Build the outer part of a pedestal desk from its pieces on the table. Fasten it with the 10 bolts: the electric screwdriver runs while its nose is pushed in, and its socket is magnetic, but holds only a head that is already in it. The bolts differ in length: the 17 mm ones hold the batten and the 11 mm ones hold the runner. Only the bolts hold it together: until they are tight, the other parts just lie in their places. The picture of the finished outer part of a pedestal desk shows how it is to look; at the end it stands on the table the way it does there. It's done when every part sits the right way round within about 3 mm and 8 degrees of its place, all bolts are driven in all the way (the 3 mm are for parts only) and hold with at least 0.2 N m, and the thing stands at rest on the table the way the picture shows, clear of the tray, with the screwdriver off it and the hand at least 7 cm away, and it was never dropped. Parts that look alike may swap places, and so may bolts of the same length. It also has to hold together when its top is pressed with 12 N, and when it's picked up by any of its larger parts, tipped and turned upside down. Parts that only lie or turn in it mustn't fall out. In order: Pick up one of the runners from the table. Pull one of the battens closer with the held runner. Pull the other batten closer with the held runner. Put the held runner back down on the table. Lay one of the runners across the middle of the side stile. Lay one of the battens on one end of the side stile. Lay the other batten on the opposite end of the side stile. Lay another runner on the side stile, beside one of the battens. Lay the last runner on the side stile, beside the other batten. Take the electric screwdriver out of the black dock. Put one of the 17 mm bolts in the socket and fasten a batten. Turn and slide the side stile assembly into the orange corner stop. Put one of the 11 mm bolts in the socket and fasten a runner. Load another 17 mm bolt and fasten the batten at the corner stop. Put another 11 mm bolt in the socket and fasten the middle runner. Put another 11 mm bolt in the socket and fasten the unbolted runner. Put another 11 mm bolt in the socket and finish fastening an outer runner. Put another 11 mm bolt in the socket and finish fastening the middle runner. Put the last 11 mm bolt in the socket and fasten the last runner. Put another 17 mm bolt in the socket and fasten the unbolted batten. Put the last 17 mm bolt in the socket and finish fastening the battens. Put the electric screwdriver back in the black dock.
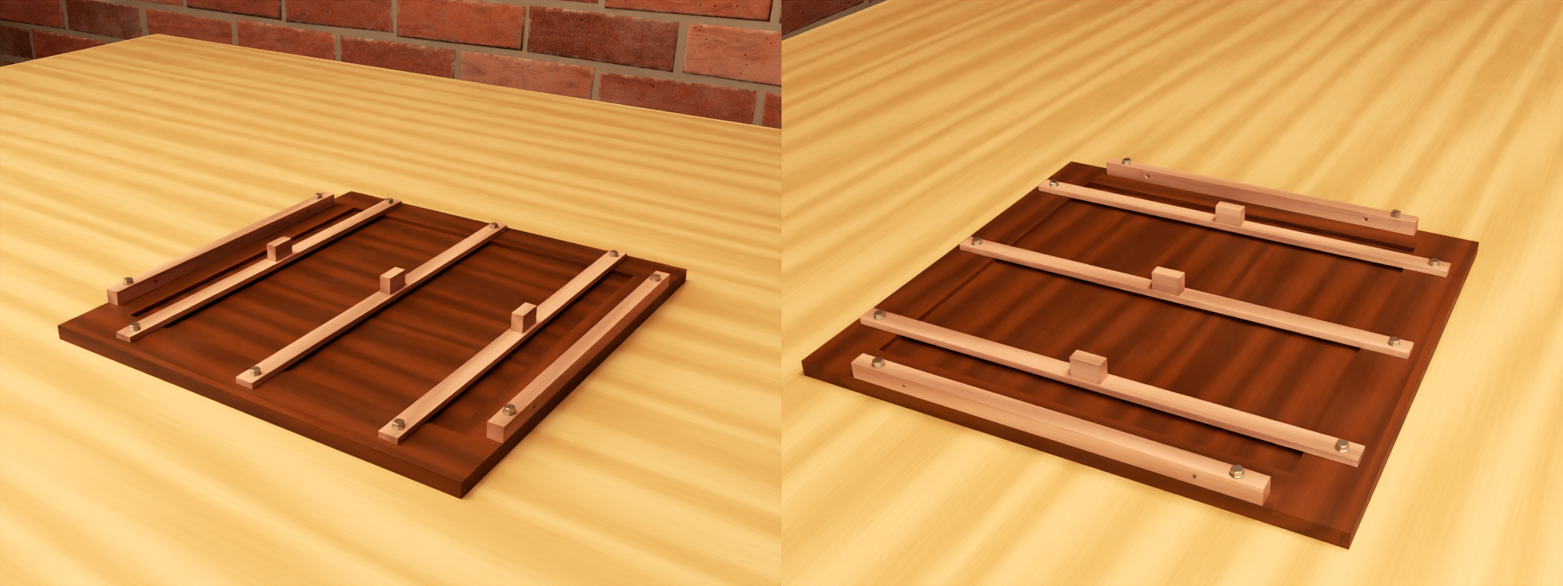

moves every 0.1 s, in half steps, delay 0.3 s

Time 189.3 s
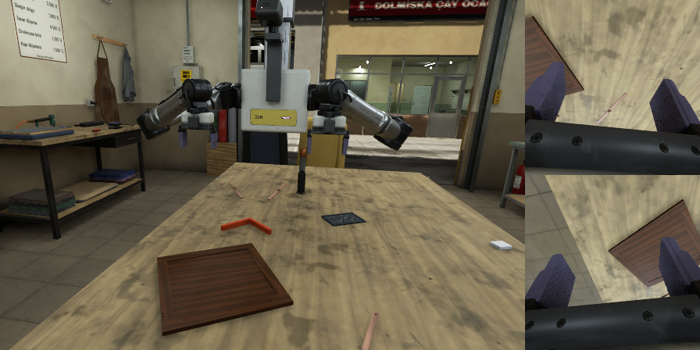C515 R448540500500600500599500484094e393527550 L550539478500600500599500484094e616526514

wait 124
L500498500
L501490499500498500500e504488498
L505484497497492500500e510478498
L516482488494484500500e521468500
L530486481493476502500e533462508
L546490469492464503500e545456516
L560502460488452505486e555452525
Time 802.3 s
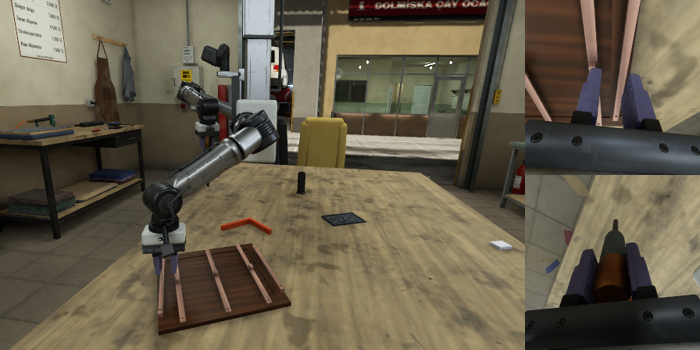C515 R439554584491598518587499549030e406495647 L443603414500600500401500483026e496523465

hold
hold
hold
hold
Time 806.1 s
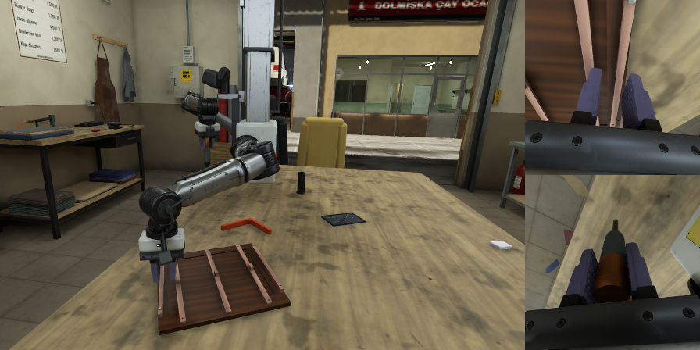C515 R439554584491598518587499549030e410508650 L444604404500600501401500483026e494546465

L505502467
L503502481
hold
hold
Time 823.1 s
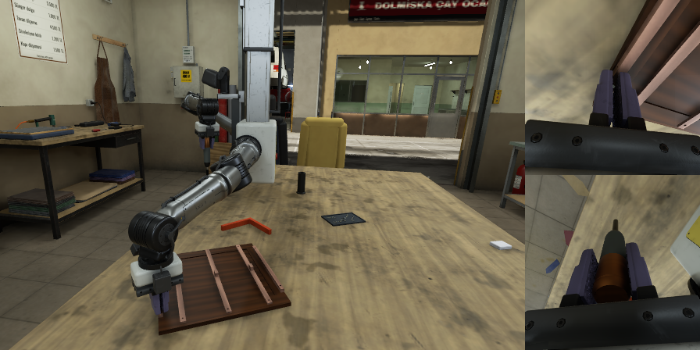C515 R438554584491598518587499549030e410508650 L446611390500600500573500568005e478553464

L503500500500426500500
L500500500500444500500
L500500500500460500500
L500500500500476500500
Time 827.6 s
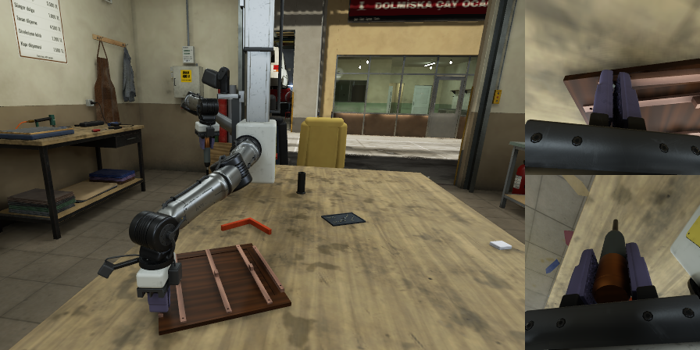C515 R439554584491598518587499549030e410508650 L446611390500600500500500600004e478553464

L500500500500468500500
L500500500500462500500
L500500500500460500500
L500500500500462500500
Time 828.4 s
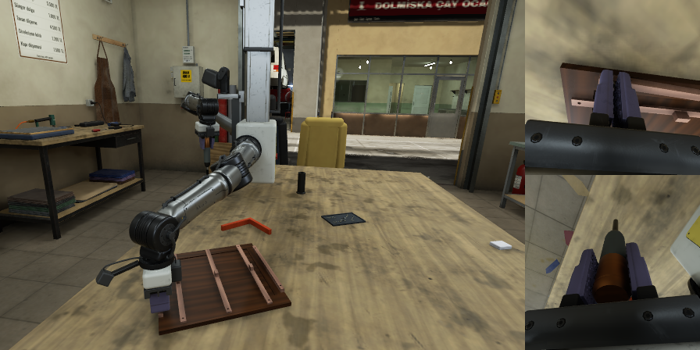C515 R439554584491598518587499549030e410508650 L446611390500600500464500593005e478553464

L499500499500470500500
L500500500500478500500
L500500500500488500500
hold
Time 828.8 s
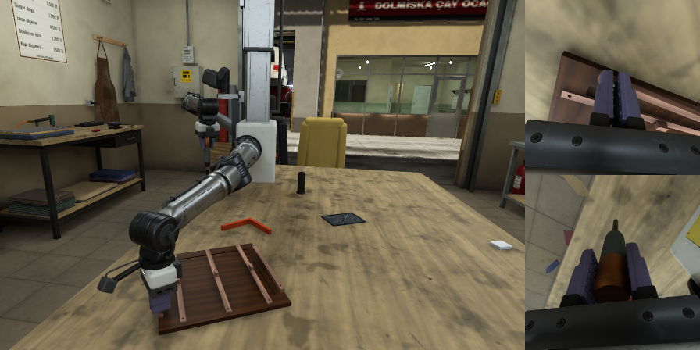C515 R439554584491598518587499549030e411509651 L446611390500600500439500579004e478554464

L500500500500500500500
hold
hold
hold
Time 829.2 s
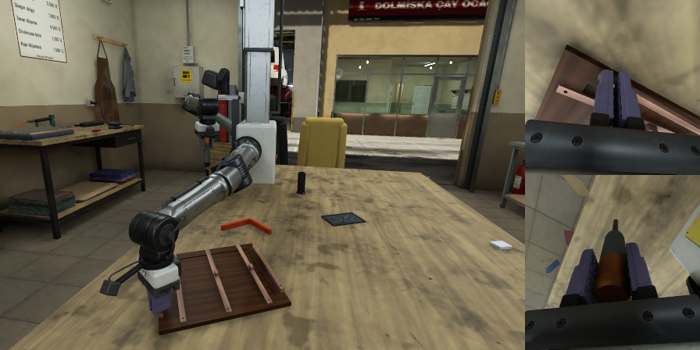C515 R438554584491598518587499549030e411509651 L446611390500600500433500574004e478554464

hold
hold
hold
hold
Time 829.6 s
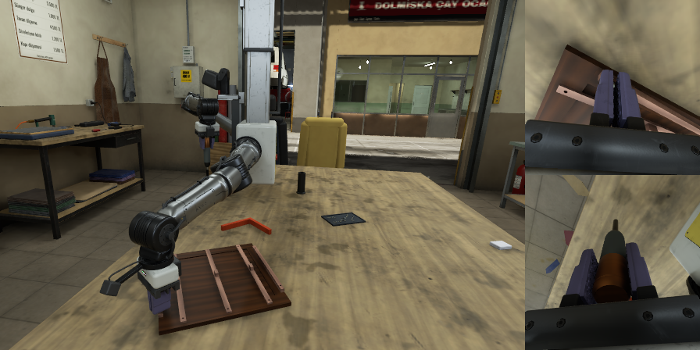C515 R439554584491598518587499549030e411509651 L446611390500600500433500574004e478554464

hold
hold
hold
hold
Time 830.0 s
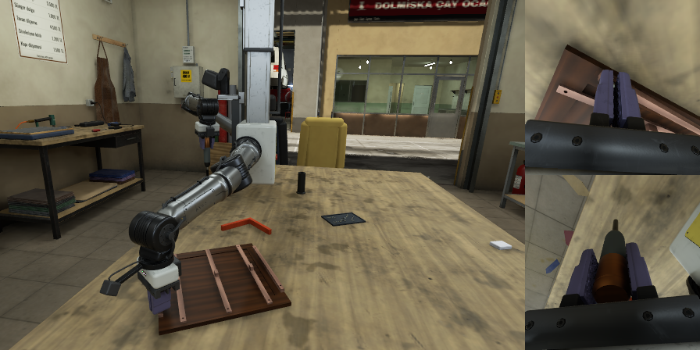C515 R439554584491598518587499549030e411509651 L446611390500600500433500574004e478554464

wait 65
L500500500500500500514
L500500500500500500509
hold
hold
hold
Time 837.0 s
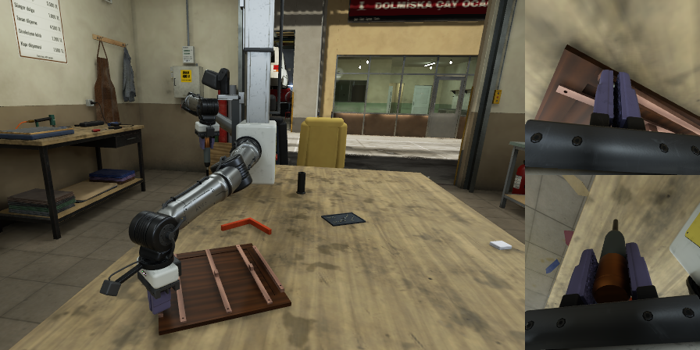C515 R439554584491598518587499549030e411509651 L446611390500600500433500574004e478554464

hold
hold
hold
L500500500500508500500
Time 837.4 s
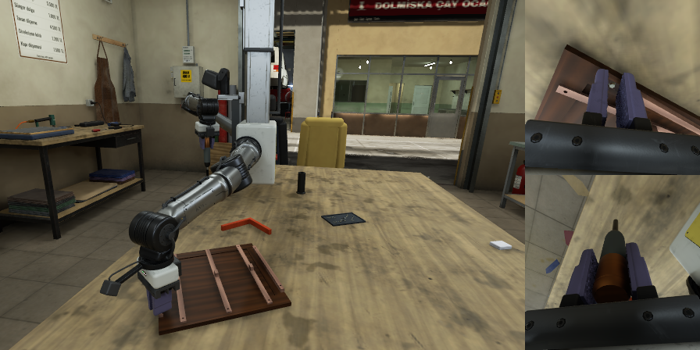C515 R439554584491598518587499549030e411509651 L446611390500600500433500574013e478554464

L500500500500528500500
L500500500500552500500
L500500500500580500500
L500500500500598500500
L500500500500606500500
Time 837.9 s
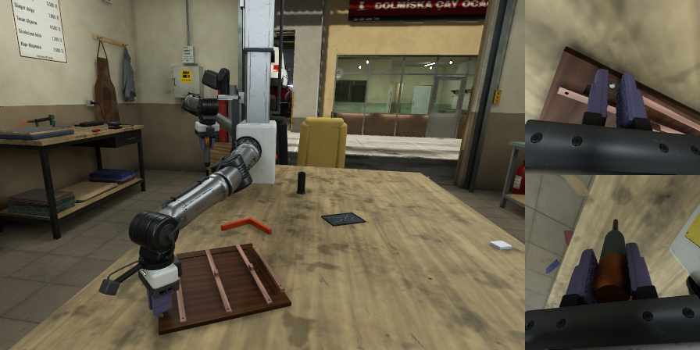C515 R439554584491598518587499549030e411509651 L446611390500600500443500582013e478554464

L500500500500608500500
L500500500500608500500
L500500500500608500500
L499500499500606500500
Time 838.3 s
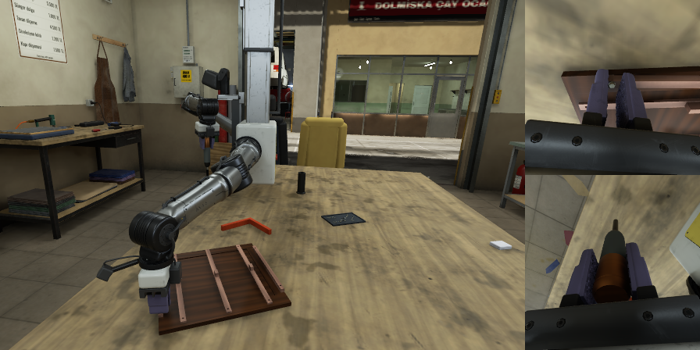C515 R439554584491598518587499549030e411509651 L446611390501600500509500600013e478554464

L499500499500606500500
L500500500500608500500
L500500500500608500500
L500500500500608500500
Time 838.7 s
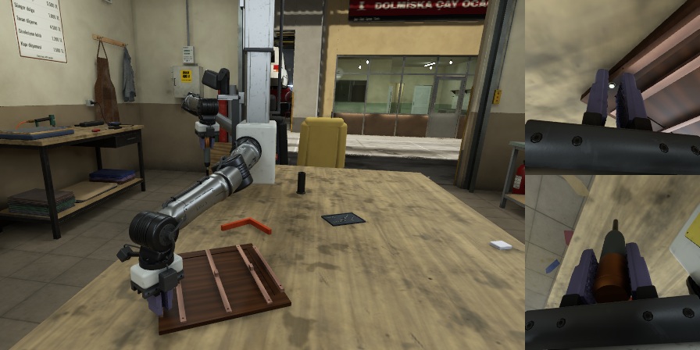C515 R439554584491598518587499549030e411509651 L446611390500600499575500566013e478554464

L500500500500606500500
L500500500500608500500
L500500500500602500500
L500500500500584500500
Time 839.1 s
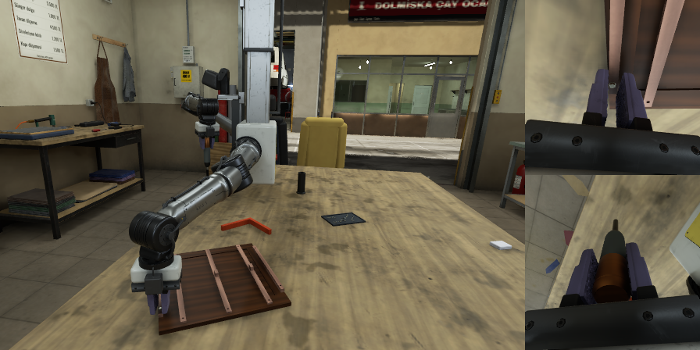C515 R439554584491598518587499549030e411509651 L446612390500600499600500494013e479554464

L500500500500564500500
L500500500500542500500
L500502500500524500500
hold
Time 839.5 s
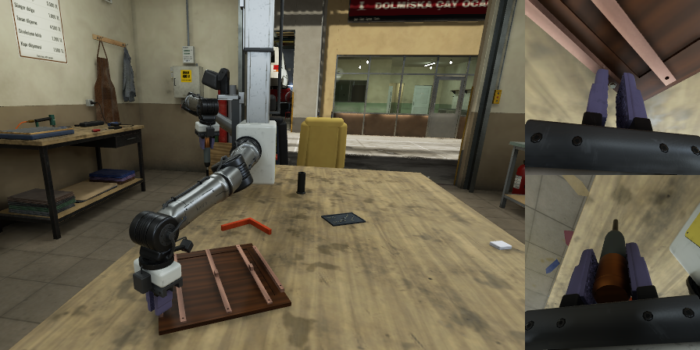C515 R439554584491598518587499549030e411509651 L446612390500600500575500434013e479554464

L499500499
hold
hold
hold
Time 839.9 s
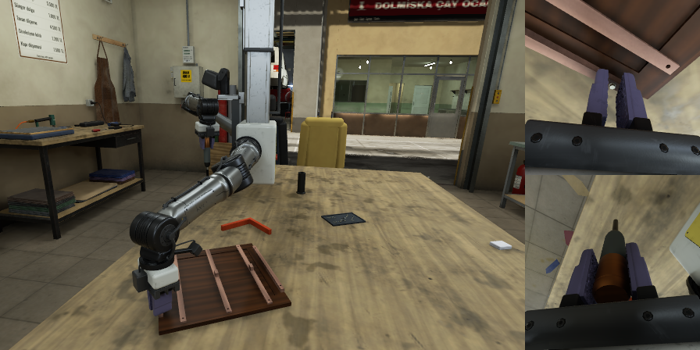C515 R439554584491598518587499549030e411509651 L446612390500600500564500423013e478554464

hold
L500500500500500500487
hold
hold
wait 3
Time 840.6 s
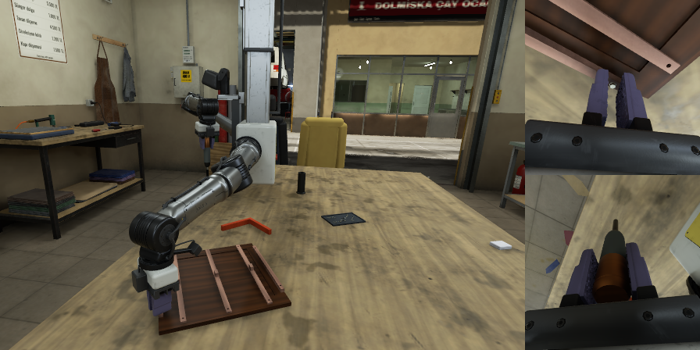C515 R439554584491598518587499549030e411509651 L446612390500600500564500424009e478554464

hold
hold
hold
hold
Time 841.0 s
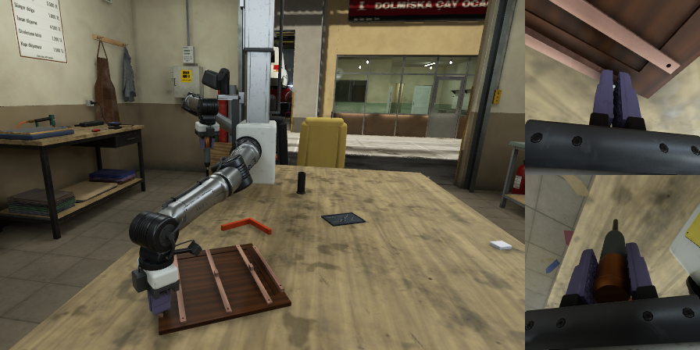C515 R439554584491598518587499549030e411509651 L446612390500600500565500424005e478554464

hold
hold
L500500500500492500500
L500500500500476500500
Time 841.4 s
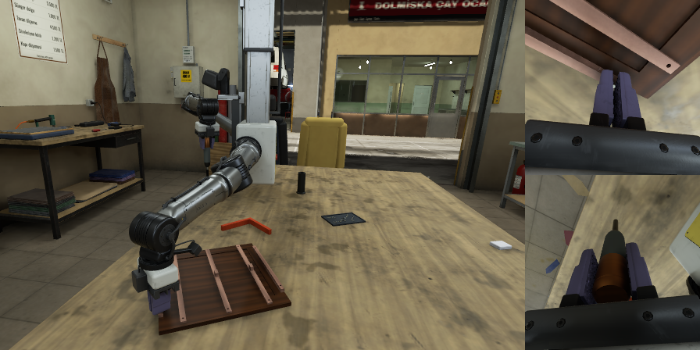C515 R439554584491598518587499549030e411509651 L446612390500600500565500424005e478554464

L500500500500460500500
L499500501500450500500
L500500500500440500500
L500500500500430500500
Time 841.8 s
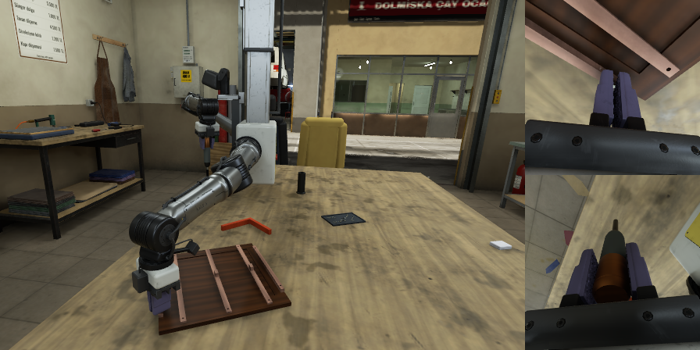C515 R439554584491598518587499549030e411509651 L446612390500600500576500435004e478554464

L500500500500420500500
L500500500500414500500
L499500501500414500500
L499500501500418500500
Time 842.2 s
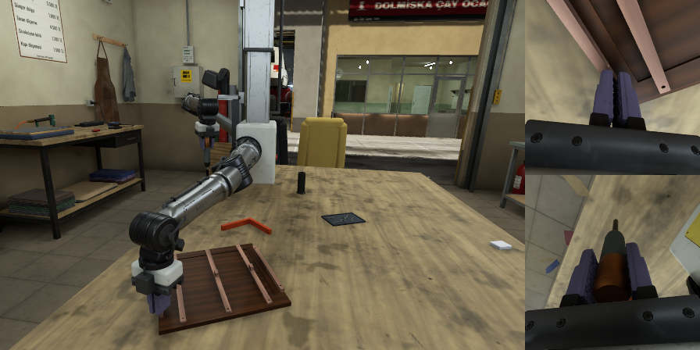C515 R438554584491598518587499549030e411509651 L446612390500600499597500477005e478554464

L499500501500440500500
L500500500500472500500
hold
hold
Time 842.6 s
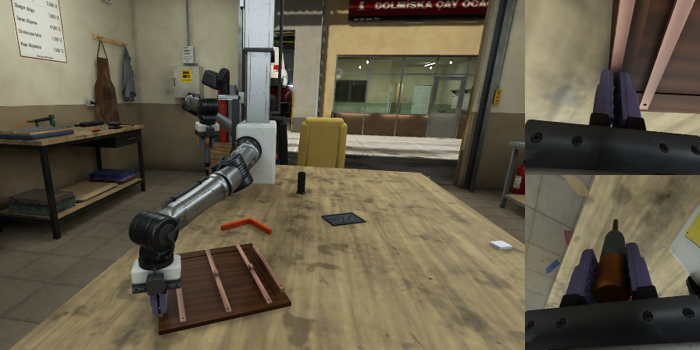C515 R439554584491598518587499549030e411509651 L446612390500600499595500532004e478554464

hold
hold
hold
hold
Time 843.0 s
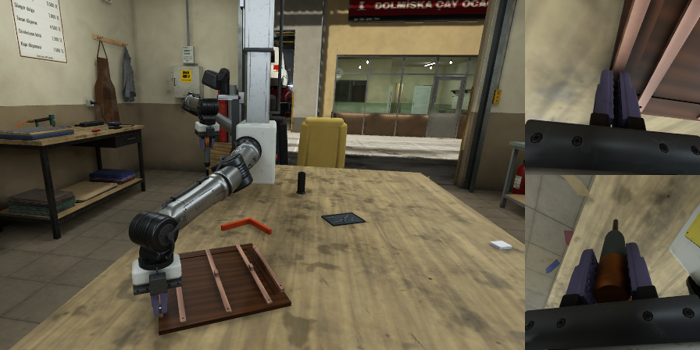C515 R439554584491598518587499549030e411509651 L446612390500600499594500534004e478554464

hold
hold
hold
hold
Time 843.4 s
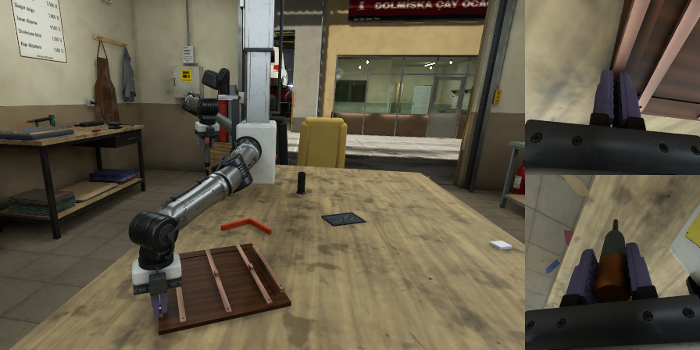C515 R439554584491598518587499549030e411509651 L446612390500600499594500534004e478554464

hold
hold
hold
hold
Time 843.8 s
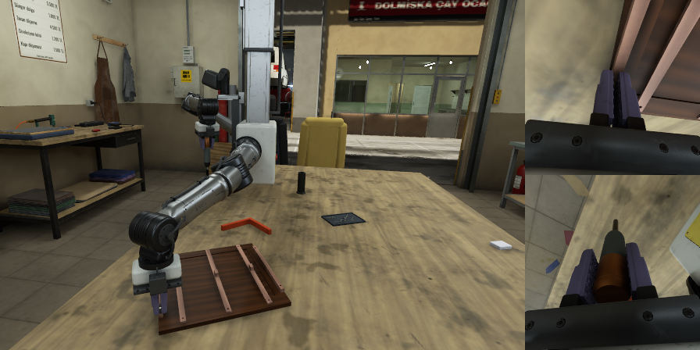C515 R439554584491598518587499549030e411509651 L446612390500600499594500534004e478554464

hold
hold
hold
hold
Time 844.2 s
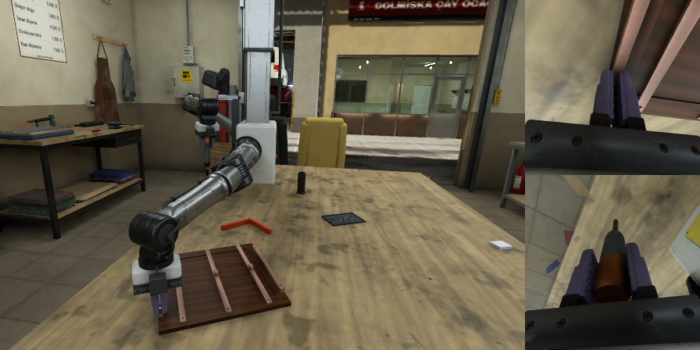C515 R439554584491598518587499549030e411509651 L446612390500600499594500534004e478554464

hold
hold
hold
hold
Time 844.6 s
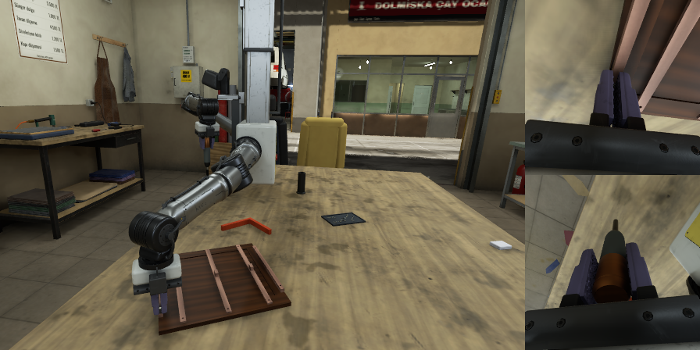C515 R439554584491598518587499549030e411509651 L446612390500600499594500534004e478554464

hold
hold
hold
hold
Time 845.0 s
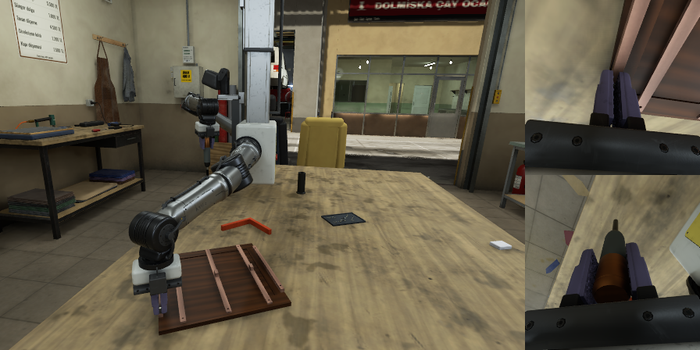C515 R439554584491598518587499549030e411509651 L446612390500600499594500534004e478554464

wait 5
L500500500500498500500
L500500500500484500500
L500500500500468500500
L500500500500448500500
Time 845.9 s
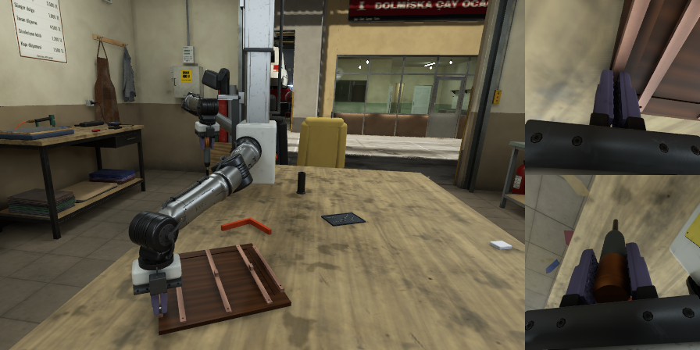C515 R439554584491598518587499549030e411509651 L446612390500600499594500535004e478554464

L500500500500430500500
L500500500500418500500
L500500500500414500500
L500500500500412500500
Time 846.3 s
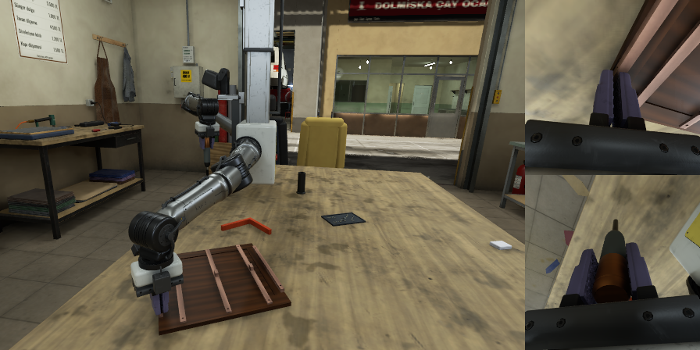C515 R438554584491598518587499549030e411509651 L446612390501600500577500564005e478554464

L500500500500412500500
L500500500500414500500
L500500500500420500500
L500500500500434500500
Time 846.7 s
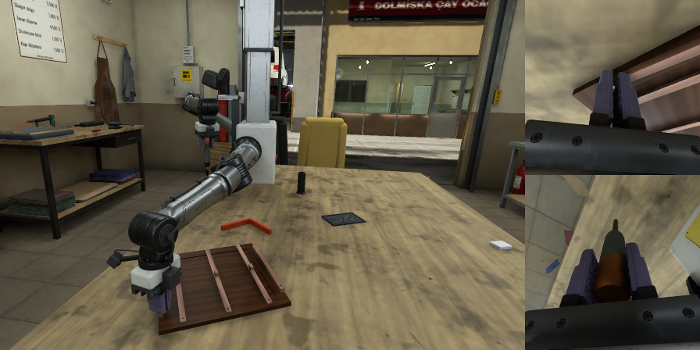C515 R439554584491598518587499549030e411509651 L446612390501600500525500597005e478554464

L501500501500450500500
L501500501500472500500
L501500501500488500500
hold
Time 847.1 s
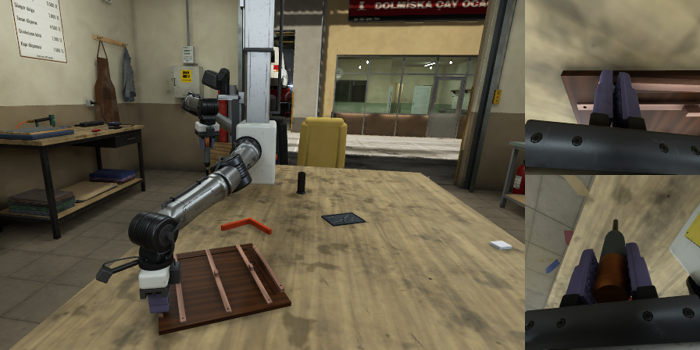C515 R439554584491598518587499549030e411509651 L446612390501600500477500597005e478554464

hold
hold
hold
hold
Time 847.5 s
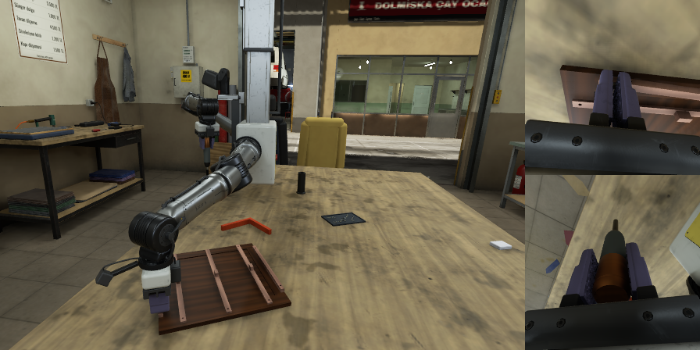C515 R438554584491598518587499549030e411509651 L446612390501600500472500596005e478553464

hold
hold
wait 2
L500500500
hold
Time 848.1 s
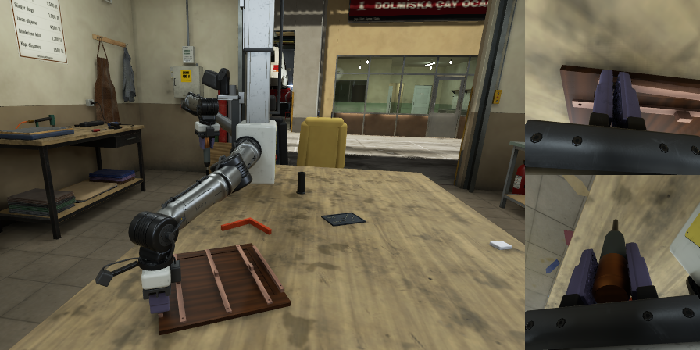C515 R438554584491598518587499549030e411509651 L446612390501600500472500596005e478553464

hold
hold
hold
hold
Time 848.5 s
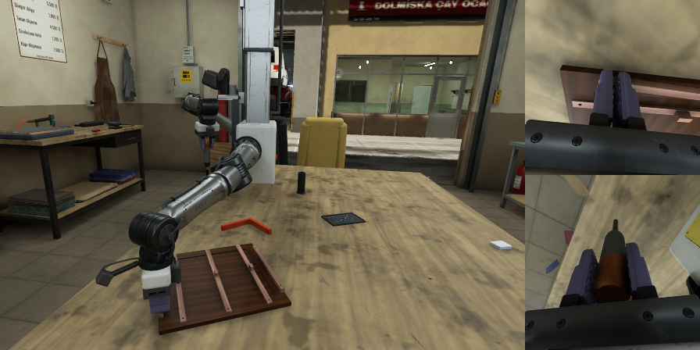C515 R438554584491598518587499549030e411509651 L446612390501600500472500596005e478554464

hold
hold
hold
hold
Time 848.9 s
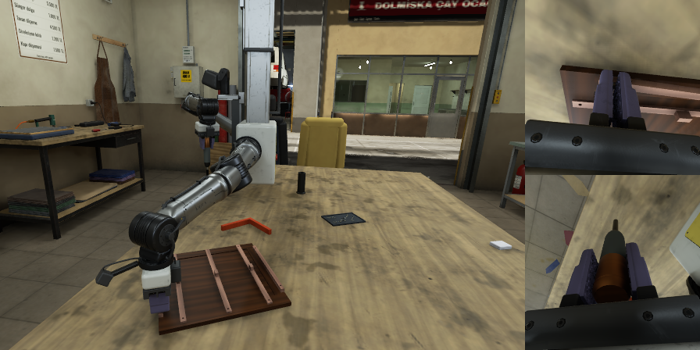C515 R439554584491598518587499549030e411509651 L446612390501600500472500596005e478554464

hold
hold
hold
hold
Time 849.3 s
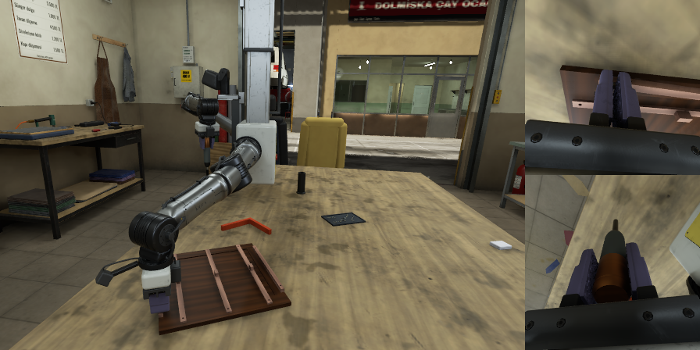C515 R439554584491598518587499549030e411509651 L446612390501600500472500596005e478554464

hold
hold
hold
hold
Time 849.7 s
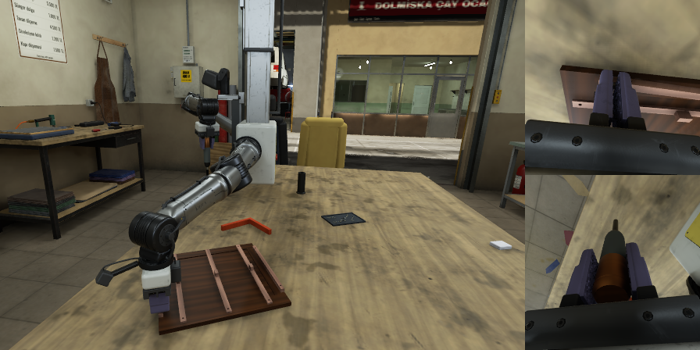C515 R439554584491598518587499549030e411509651 L446612390501600500472500596005e478554464

hold
hold
hold
hold
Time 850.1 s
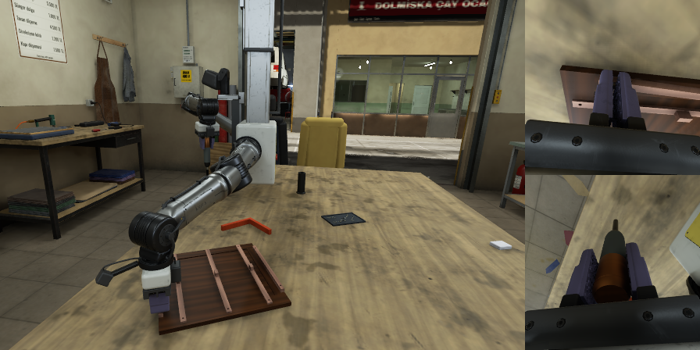C515 R439554584491598518587499549030e411509651 L446612390501600500472500596005e478554464

hold
hold
hold
hold
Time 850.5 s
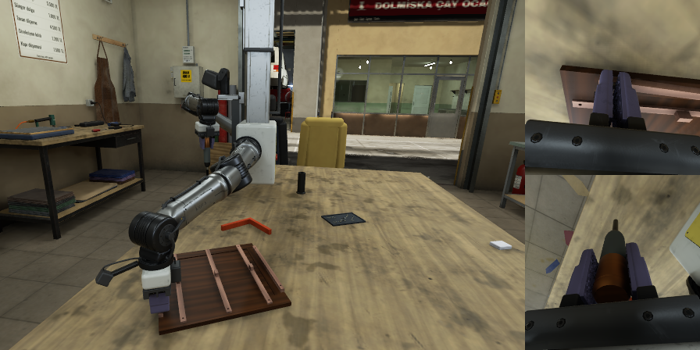C515 R439554584491598518587499549030e411509651 L446612390501600500472500596005e478554464

hold
hold
hold
hold
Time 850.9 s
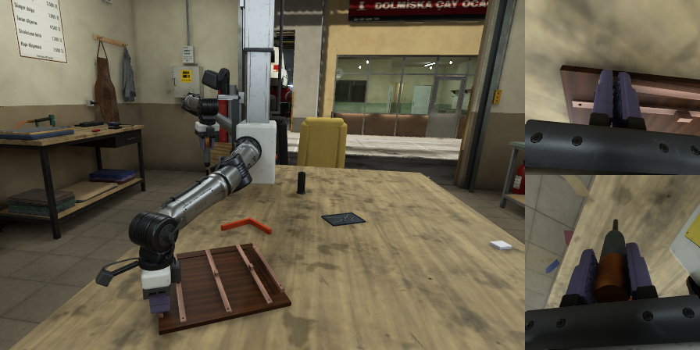C515 R439554584491598518587499549030e411509651 L446612390501600500472500596005e478554464

hold
L501502501
hold
L503500505
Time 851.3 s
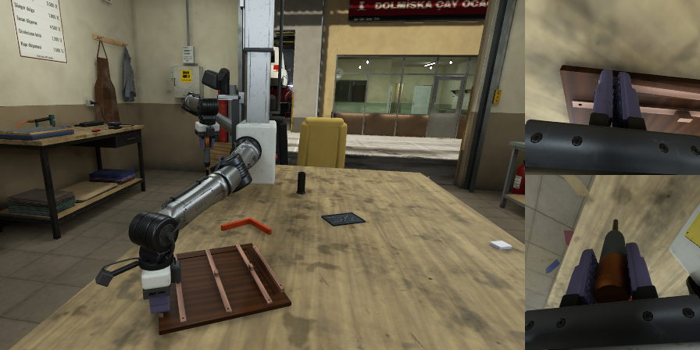C515 R439554584491598518587499549030e411509651 L446612390501600500472500596005e478554464

L506500511
L511500515
L514500518
L515500522
